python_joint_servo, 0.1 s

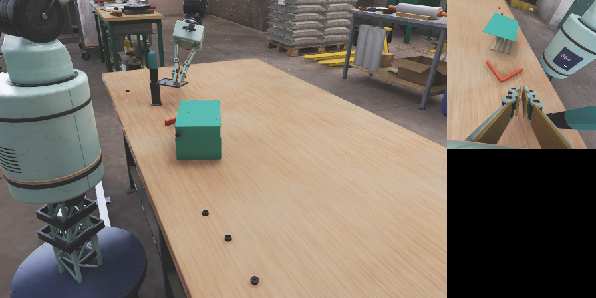R joints 6 50 110 -14 61 -25, 529 -122 129, -66 -14 -74, -42 88 21, 6. Torso joints 155. Base. Camera -607 -960 538, 78 43 -46, 48 -88 0
arm.servo_j([0.103, 0.873, 1.928, -0.240, 1.072, -0.438])
arm.gripper.move(0.006)
torso.move(0.155)
base.move(0.000, 0.000, 0.000)

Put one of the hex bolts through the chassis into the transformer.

arm.servo_j([0.178, 0.895, 1.916, -0.196, 1.146, -0.389])
arm.gripper.move(0.007)
